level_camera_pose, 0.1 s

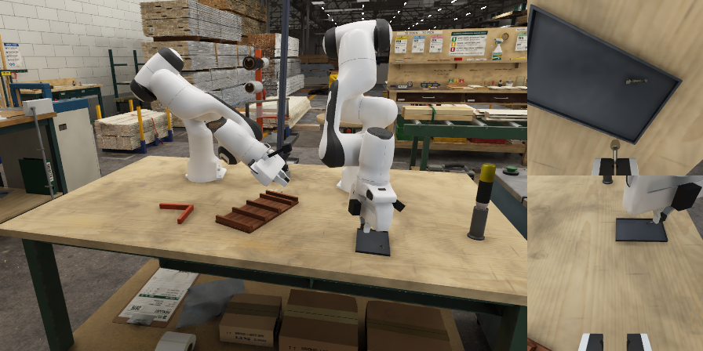R 64 387 1115, 75 63 -20, -26 0 -97, 18. L 288 471 939, -7 100 1, 16 2 -99, 2. Camera 538, -1 31 95, 100 2 0
R516597529575563480474500403018 L572618485493600501516502401002

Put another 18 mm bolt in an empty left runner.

L569616488487599503486501401000
